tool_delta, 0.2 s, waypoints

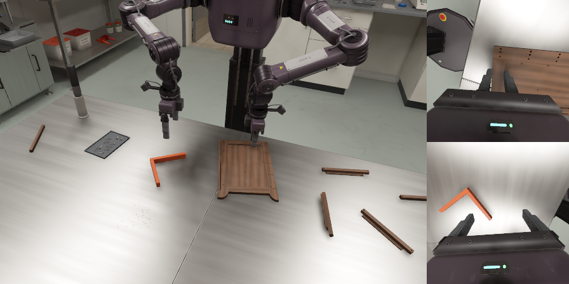R -128 619 908, -1 100 1, 16 0 99, 110. L 190 710 954, 0 100 0, -3 0 -100, 26. Base. Camera 1490, 3 60 80, 100 -4 0

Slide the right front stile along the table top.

R500500500500500499500 L506481500500500500474
